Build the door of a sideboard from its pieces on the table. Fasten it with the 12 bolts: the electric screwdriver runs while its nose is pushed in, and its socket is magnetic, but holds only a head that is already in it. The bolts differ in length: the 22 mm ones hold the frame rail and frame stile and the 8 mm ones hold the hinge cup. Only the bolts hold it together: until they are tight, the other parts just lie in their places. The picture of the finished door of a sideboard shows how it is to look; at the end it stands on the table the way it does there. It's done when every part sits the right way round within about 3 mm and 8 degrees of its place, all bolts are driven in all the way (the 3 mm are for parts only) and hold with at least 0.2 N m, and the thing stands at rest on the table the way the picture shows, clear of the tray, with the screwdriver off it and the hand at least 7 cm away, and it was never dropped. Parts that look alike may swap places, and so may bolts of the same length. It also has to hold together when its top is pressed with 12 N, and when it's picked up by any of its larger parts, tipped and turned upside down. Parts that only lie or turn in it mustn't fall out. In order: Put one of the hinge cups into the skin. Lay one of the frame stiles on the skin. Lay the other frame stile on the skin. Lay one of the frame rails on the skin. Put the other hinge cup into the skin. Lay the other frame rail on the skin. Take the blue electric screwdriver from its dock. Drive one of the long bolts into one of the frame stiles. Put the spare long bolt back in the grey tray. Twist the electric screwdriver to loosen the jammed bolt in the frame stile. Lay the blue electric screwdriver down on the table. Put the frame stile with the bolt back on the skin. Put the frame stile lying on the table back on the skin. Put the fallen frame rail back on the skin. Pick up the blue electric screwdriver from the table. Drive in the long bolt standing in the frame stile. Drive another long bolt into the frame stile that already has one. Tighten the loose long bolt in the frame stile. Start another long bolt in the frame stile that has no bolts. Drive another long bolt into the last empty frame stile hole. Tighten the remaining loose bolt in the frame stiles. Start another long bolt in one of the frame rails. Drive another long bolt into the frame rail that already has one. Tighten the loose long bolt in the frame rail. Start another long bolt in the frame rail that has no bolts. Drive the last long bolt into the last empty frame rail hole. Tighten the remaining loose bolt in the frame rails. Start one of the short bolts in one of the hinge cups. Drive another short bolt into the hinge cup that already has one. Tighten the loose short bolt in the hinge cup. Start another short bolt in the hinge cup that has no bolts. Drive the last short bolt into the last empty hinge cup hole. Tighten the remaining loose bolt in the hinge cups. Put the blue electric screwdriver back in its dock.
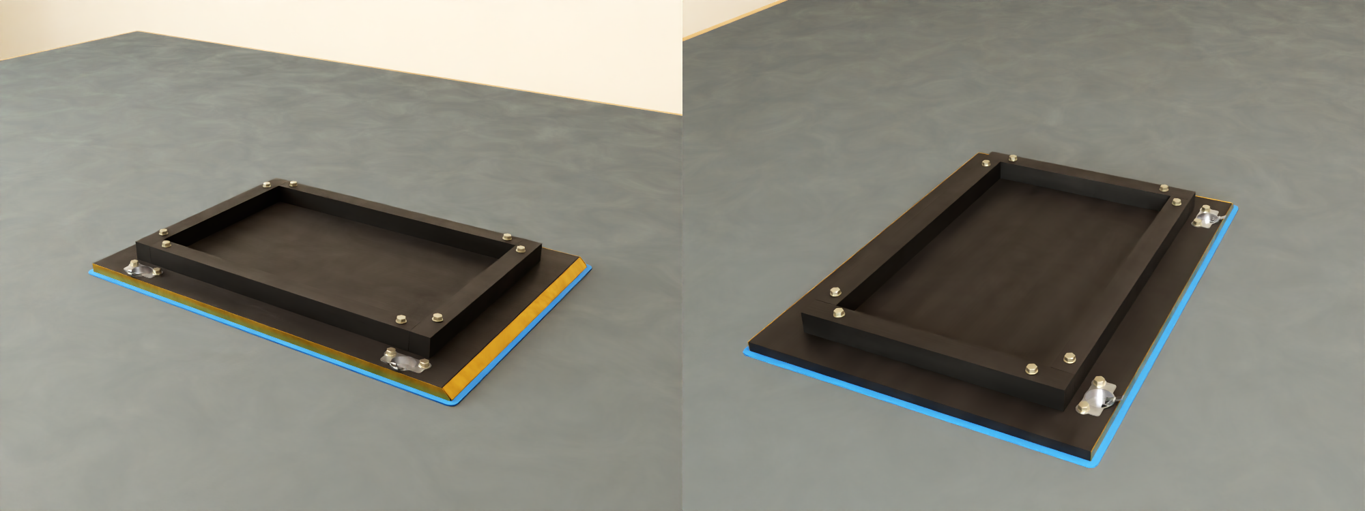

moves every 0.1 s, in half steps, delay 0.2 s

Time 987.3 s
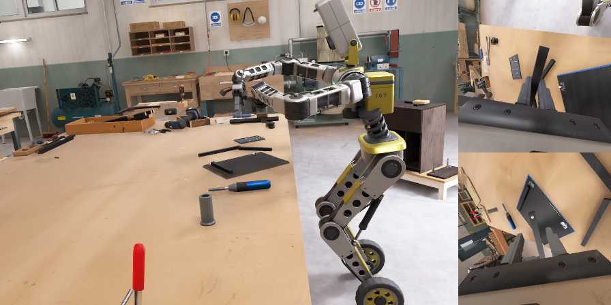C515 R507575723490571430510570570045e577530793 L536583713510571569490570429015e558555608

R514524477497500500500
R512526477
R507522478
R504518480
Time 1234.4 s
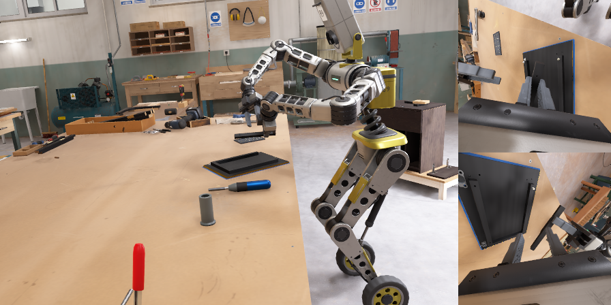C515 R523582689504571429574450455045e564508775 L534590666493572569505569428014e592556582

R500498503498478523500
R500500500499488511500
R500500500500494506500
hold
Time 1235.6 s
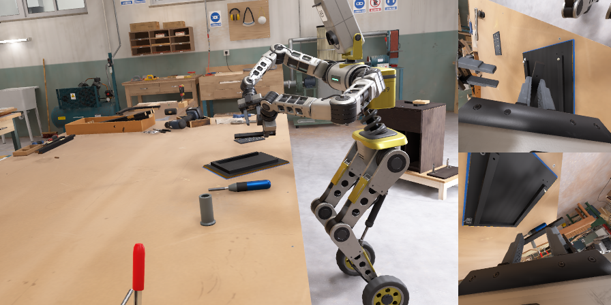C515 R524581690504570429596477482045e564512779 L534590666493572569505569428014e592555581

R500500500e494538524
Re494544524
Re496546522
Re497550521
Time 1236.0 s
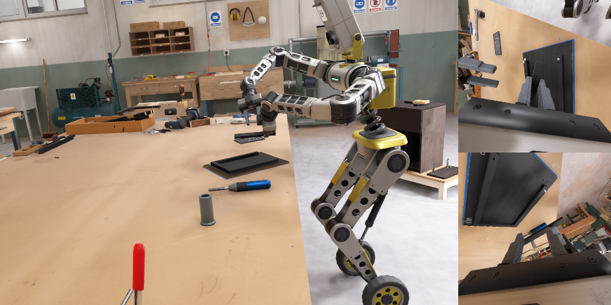C515 R523581690504570429596477482045e563517782 L534590666493572569505569428014e592555581

Re497552518 L500500500
Re497554515
Re498554513
Re498556510
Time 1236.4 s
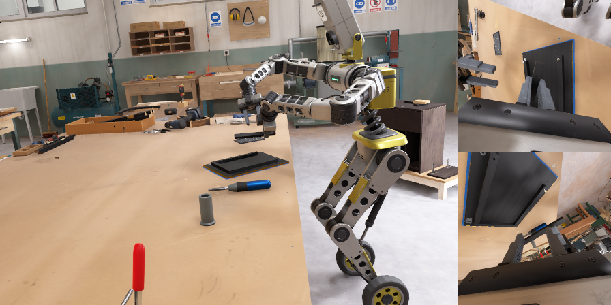C515 R523581690504570429596477482045e562527786 L534590666493572569505569428014e592555581

Re498556507
Re500540503
hold
hold
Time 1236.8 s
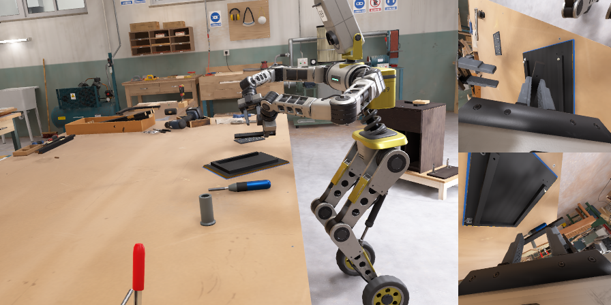C515 R523581690504570429596477482045e562539788 L534590666493572569505569428014e592555581

hold
hold
hold
hold
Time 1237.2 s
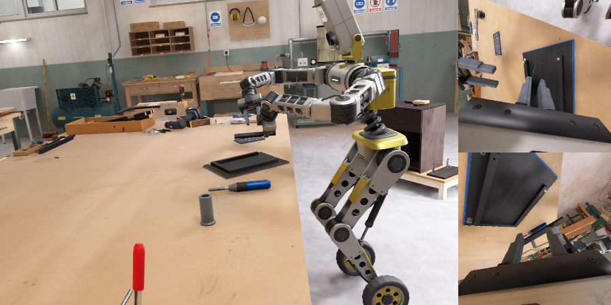C515 R523581690504570429596477482045e562541788 L534590666493572569505569428014e592556581

R500500500
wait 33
R501502504 L500502503497496500500
R506504516504500502500 L497506508494488500500
R512508535510498502500 L496512520490474498500
R516510561515498503500 L495520534483456493500
R518514579520496504500 L494524542479442491500
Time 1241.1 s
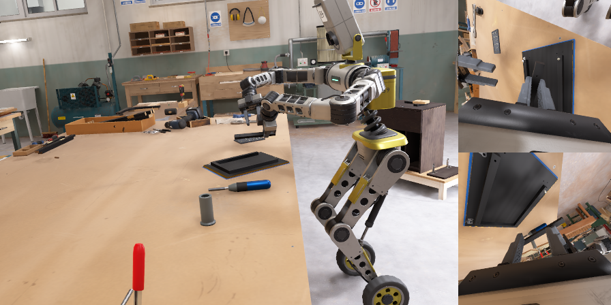C515 R524582691503571430596477482045e563541789 L533590667491573567508568427014e591555581

R523516591522496504500 L494526545478434490500
R526518594525494505500 L497528545478430487500
R527518598525494505500 L497528548478428484500
R530520601525494505500 L498528552480426480500
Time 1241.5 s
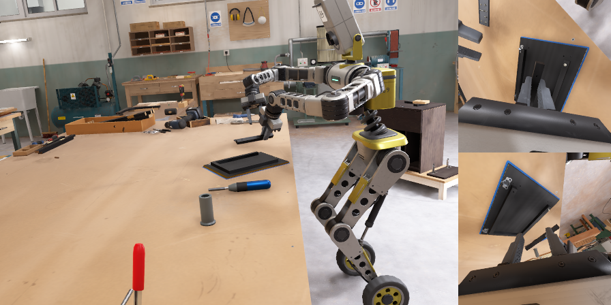C515 R528584706503580440597483481045e569538798 L532595675473583549540556427014e584553587

R528520603526494506500 L499528554485424476500
R528520603528492505500 L503528553486424475500
R530520601528492502500 L507528554491424474500
R531518603527492503500 L510530557495424473500
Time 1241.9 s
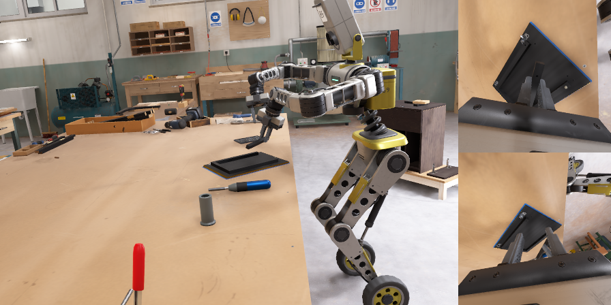C515 R534588728501590456598490483045e579537808 L532601686468593519580538453014e569552606

R531518600527494503500 L510530557499424472500
R530520599527494503500e552498529 L510530557502426472500
R530518601528492502500 L509526556505432475500
R530516601528492502500 L506522550506442479500
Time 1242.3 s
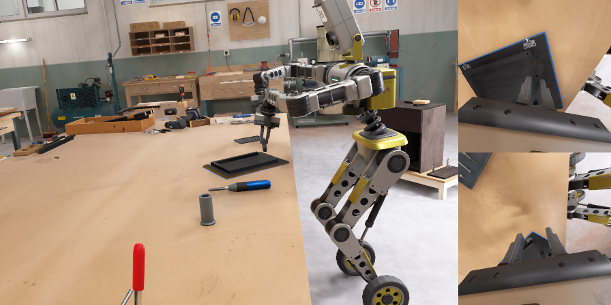C515 R540592750500597474599496487045e590537816 L533608698482598499598518503014e562556629

R529514594525494502500 L505516536507458486500
R524512580520496501500 L503510521505476493500
R517508557514496501500 L499504508503490497500
R510506533510498499500
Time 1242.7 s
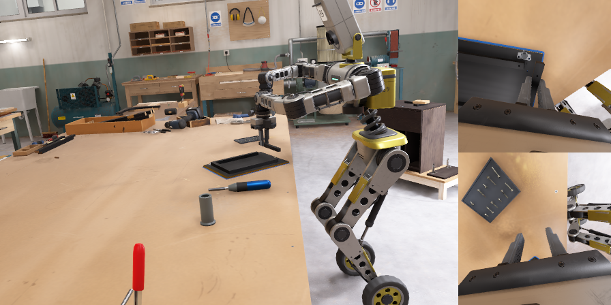C515 R546596771499600493600500491045e601538822 L535613708499600499590502544014e562560642

R505502515 L500500500
hold
hold
hold
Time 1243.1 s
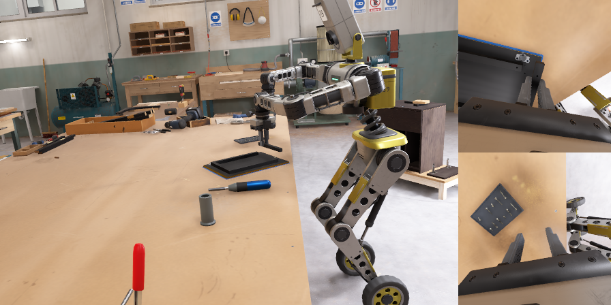C515 R549597779499600500600501493045e606539823 L535613709500600500588500548014e562560643

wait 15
L499500498
L498500491
L494502481
L492504472
L491508468499498498500
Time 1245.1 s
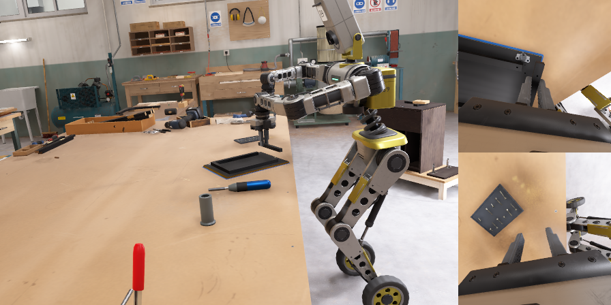C515 R549597779499600500600501493045e606539823 L535613709500600500588500548014e562560642

L493510474
L496514483
L498516491
L499516496
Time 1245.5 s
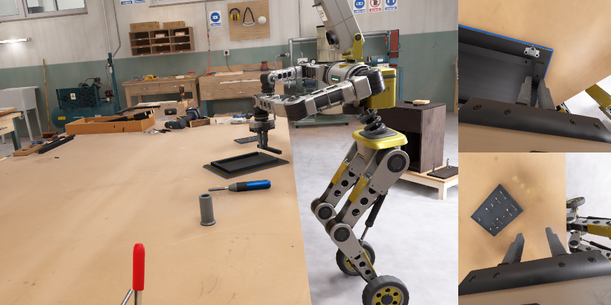C515 R549597779499600500600501493045e606539823 L533615703501600500587500549014e563561637

L499516498
L498516501
L498514501
L500512500
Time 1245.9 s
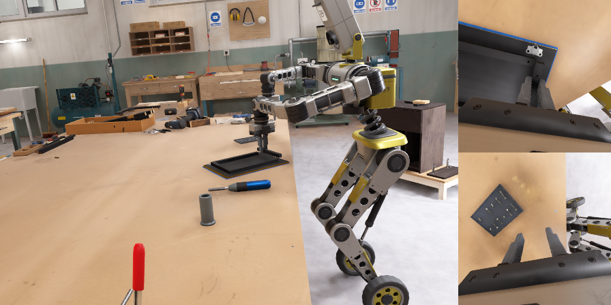C515 R549597779499600500600501493045e606539823 L533617702501600499587500549014e563562637

L499510498
L499508498
L499508498
L499508498
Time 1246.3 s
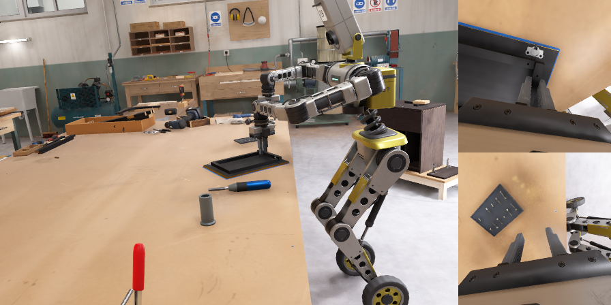C515 R549597779499600500600501493045e606539823 L532620702500600499587500549014e563563637

L499506498
L499506498
L499506498
hold
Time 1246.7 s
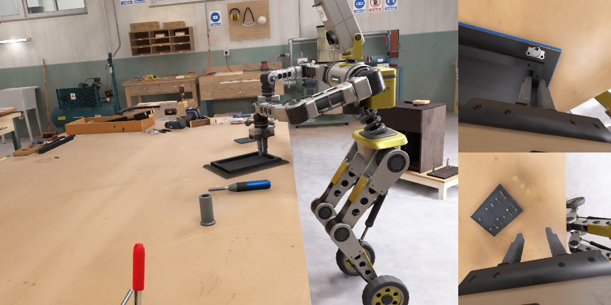C515 R549597779499600500600501493045e606539823 L532622701500600500587500548014e564564637

hold
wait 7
L499506498500500500520
hold
L500500500
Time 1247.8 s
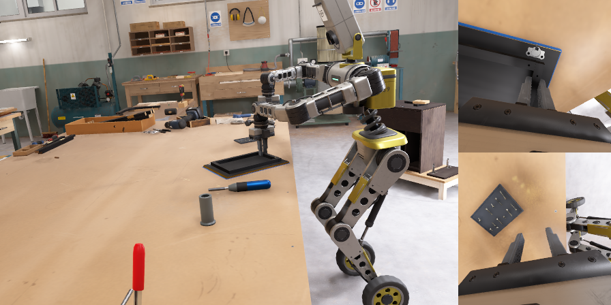C515 R549597779499600500600501493045e606539823 L532622701500600500588500548019e564564637

hold
hold
hold
hold
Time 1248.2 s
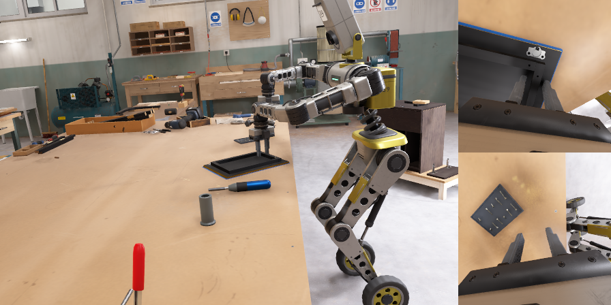C515 R549597779499600500600501493045e606539823 L532623701500600500588500548034e564564637

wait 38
L500498500
L500492500
L500482500
L498466501
L498450501
L498442501
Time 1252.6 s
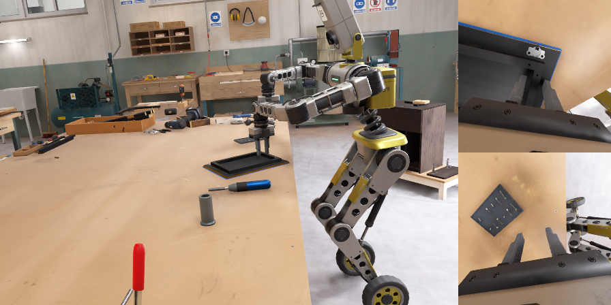C515 R549597779499600500600501493045e606539823 L532621701500600500588500548034e564563637

L500444500
L500458500
L501474502
L501488502
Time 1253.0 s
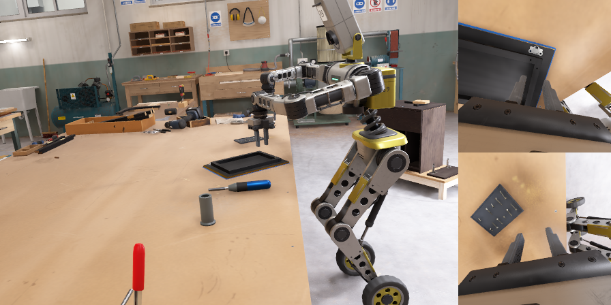C515 R549597779499600500600501493045e606539823 L532609701500600500587500548034e562558636

hold
hold
hold
hold
hold
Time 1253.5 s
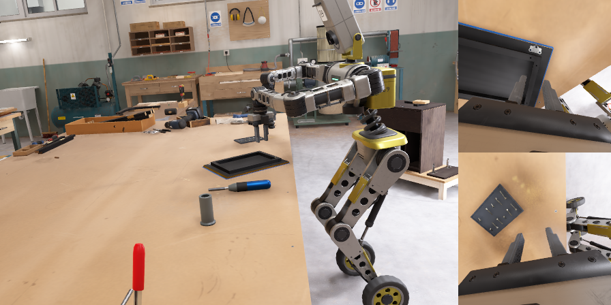C515 R549597779499600500600501493045e606539823 L532606702500600500588500548034e562556636

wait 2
R499500498500498500500 L500500497 B500500505
R491500489500496500500 L499500487500496500500 B500500519
R478500471500492500500 L499500469500492500500e503510473 B500500537
R469500458500488500500 L500500455500488500500 B500500547
R473500463500490500500 L502502459500490500500 B500500544
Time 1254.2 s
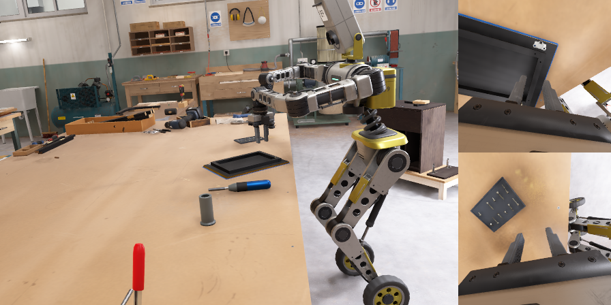C515 R547597776499600500600501496045e603539822 L532606698500600500586500551034e563556634

R491500487 L501498486500496500500 B500500530
R511500519500504500500 L499500520499506498500
R524500543498510501500 L495498544499510498500
R524500543498512501500 L495500544500510500500
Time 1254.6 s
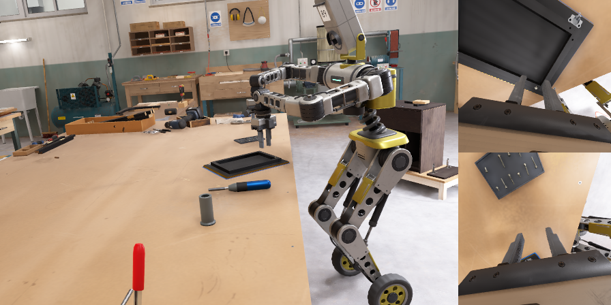C515 R534597757499600500599501515045e580538812 L533606678500600500575500566034e573558618

R517500525 L497500527
L498500510500504500500
R501500502
R501500502500502500500
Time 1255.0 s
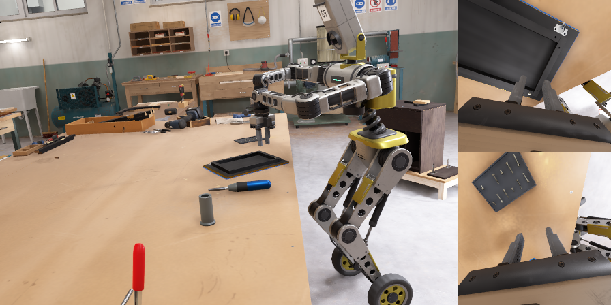C515 R538597764499600500600501508045e589540817 L532606685501600500579500561034e571557625

R501500502
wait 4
R500498500 L500498500
Re500512500
Re500522500
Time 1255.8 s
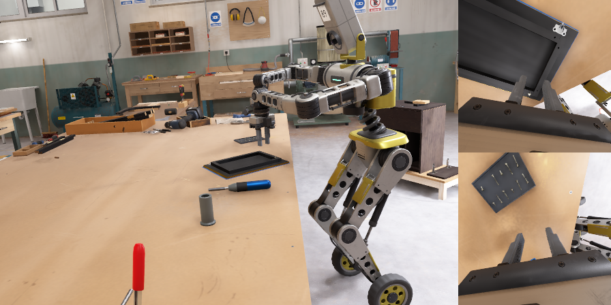C515 R538597765499600500600501507045e589540817 L532606686501600500580500560034e571557626

Re500528500
Re500528500 Le496516501
Re499528498
R500500500 L500500500
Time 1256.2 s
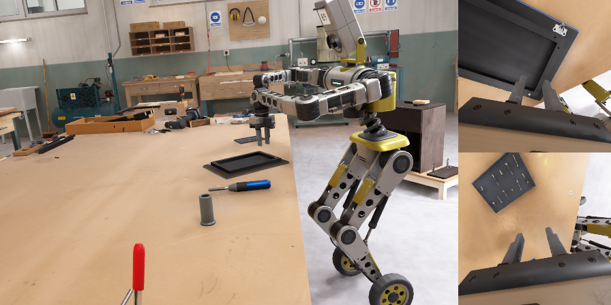C515 R538597765499600500600501507045e589544817 L532606685501600500580500560034e571559626

R500502500e499514498 L500500500
hold
hold
hold
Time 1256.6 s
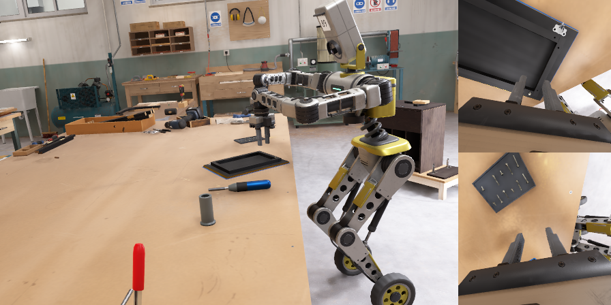C515 R538597765499600500600501507045e589548817 L532605685501600500580500560034e570562626

hold
hold
R500500500
hold
L498500494500504500536
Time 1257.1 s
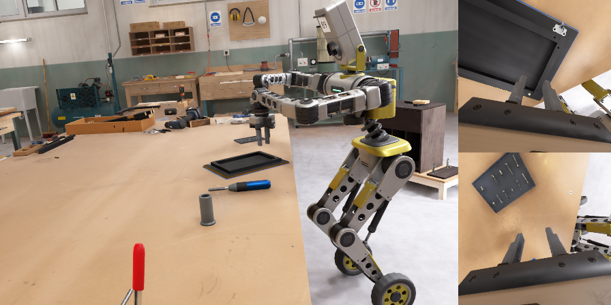C515 R538597765499600500600501507045e589549817 L532606686501600500580500560034e570562626

L493500482500514503500
L485500458499528508500
L475500432498546513500
L468500411495560515500
L463500402493568517500
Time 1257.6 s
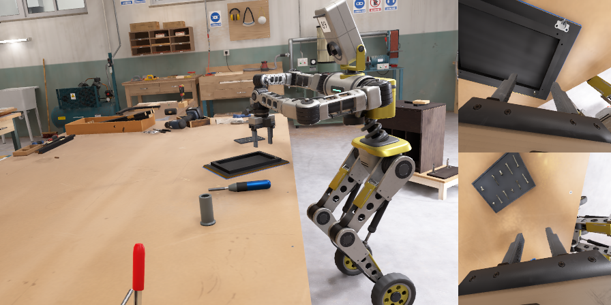C515 R538597765499600500600501507045e589549817 L531606681498600499586502552070e571562622

L463500400490570516500
L465502398488570516500
L468502398486570517500
L468500398483570517500
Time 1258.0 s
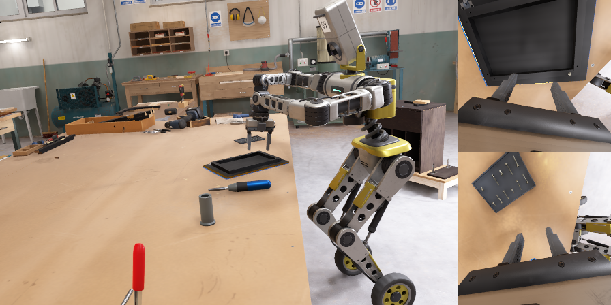C515 R538597765499600500600501507045e589549817 L524606661486599499599514507070e577560607

L466500397480570517500
L465500398478570517500
L465498398476570518500
L463496400475568517500
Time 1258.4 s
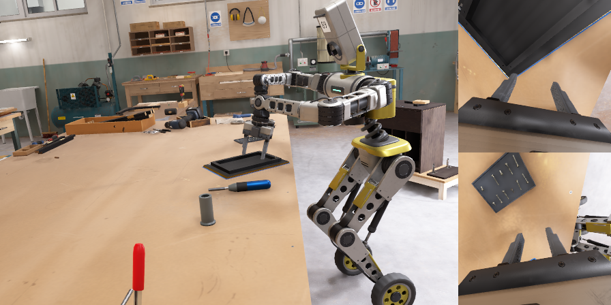C515 R538597765499600500600501507045e589549817 L517606640473596498586524456070e585559593

L462496398472566516500
L462496398468566518500
L466496403468562518500
L471498411471556515500
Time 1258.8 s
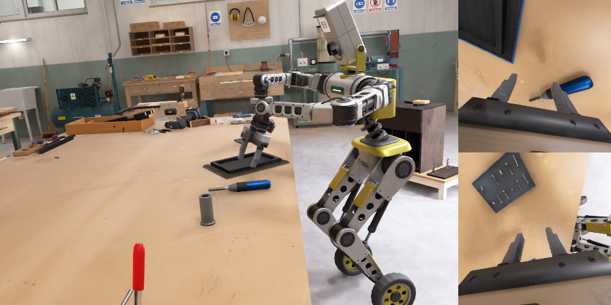C515 R538597765499600500600501507045e589549817 L509606618460592498551520416070e594558584

L477498430475544511500
L483498453481530509500
L490498477488516505500
L496500490
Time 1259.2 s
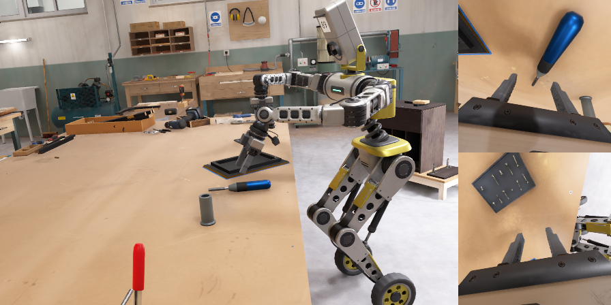C515 R538597765499600500600501507045e589549817 L503605599449586498512504401070e599558580

hold
hold
hold
hold
hold
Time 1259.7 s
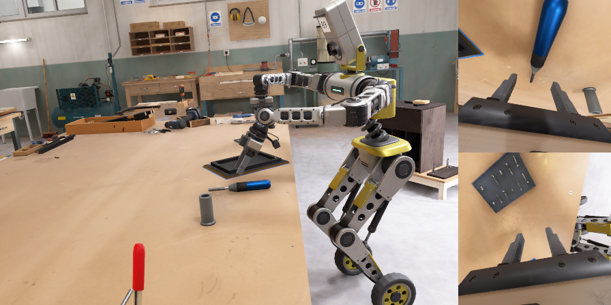C515 R538597765499600500600501507045e589549817 L501605596447585497505499400070e600559579

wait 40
L500508500
L502518499
L499532498
L499540498
L499538498
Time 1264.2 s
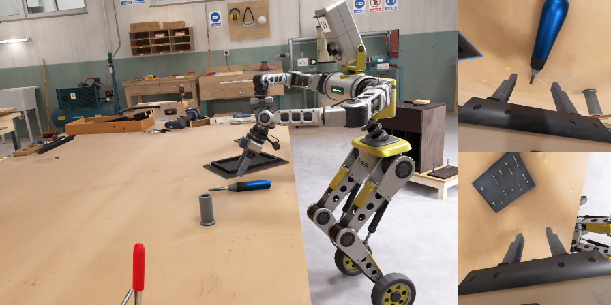C515 R538597765499600500600501507045e589549817 L501607596447585497505499400070e600559579

L500532500
L500528500
L500524500
L499522498
